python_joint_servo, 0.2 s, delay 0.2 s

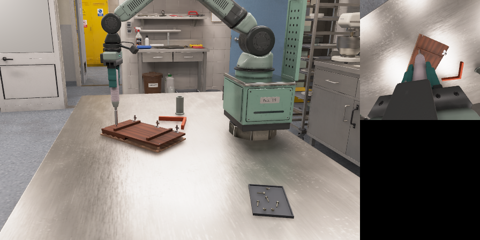R joints 2 45 1 83 -1 52 14, 566 -38 220, 1 0 -100, -24 -97 0, 32. Camera 513 1210 443, -16 -94 -29, -99 16 0
arm.servo_j([0.027, 0.784, 0.022, 1.445, -0.025, 0.905, 0.250])
arm.gripper.move(0.032)

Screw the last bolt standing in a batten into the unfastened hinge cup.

arm.servo_j([0.058, 0.736, 0.023, 1.477, -0.024, 0.921, 0.219])
arm.gripper.move(0.000)
